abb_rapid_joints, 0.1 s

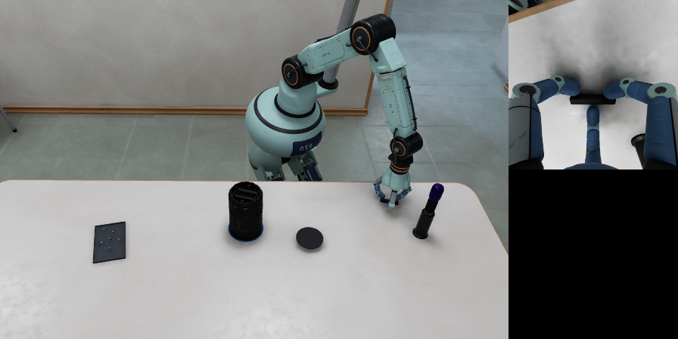R joints -4 33 107 -1 30 -9, 453 31 4, 0 0 -100, 97 23 0, 33, tips 0 -27 134, 20 12 131, -20 11 131. Torso joints 205. Base. Camera 1106 -959 1109, -62 41 -66, 54 84 1
MoveAbsJ [-3.6,33.0,106.6,-1.1,30.0,-8.7], vmax, fine, tool0;
g_MoveTo 32.7;
Set_thumb [0.0,-27.0,134.5];
Set_index [20.1,11.7,130.5];
Set_middle [-19.9,11.3,130.6];
Set_torso [205.0];
Set_base [0.0,0.0,0.0];

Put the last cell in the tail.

MoveAbsJ [-3.5,33.5,106.6,-1.2,29.5,-8.8], vmax, fine, tool0;
g_MoveTo 34.7;
Set_thumb [0.0,-28.4,133.6];
Set_index [22.8,13.2,132.8];
Set_middle [-22.9,13.1,132.7];
Set_base [-0.1,-0.2,0.0];
